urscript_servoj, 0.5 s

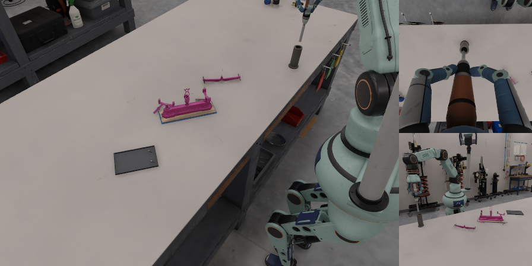R joints 52 36 66 7 73 -113, 375 -467 274, 0 0 -100, 51 86 0, 22, tips 0 -25 145, 14 9 142, -13 8 142. Torso joints 253. Base. Camera -13 787 836, 42 -55 -73, -80 -60 -1
servoj([0.8989, 0.6262, 1.1456, 0.1257, 1.2721, -1.9695])
rq_move(215)
set_thumb([0.000, -0.025, 0.145])
set_index([0.014, 0.009, 0.142])
set_middle([-0.013, 0.008, 0.142])
set_torso([0.253])
set_base([0.000, 0.000, 0.0000])

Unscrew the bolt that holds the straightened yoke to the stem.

servoj([0.8992, 0.6279, 1.1367, 0.1253, 1.2792, -1.9776])
rq_move(242)
set_thumb([0.000, 0.002, 0.130])
set_index([-0.007, -0.010, 0.124])
set_middle([0.007, -0.008, 0.126])
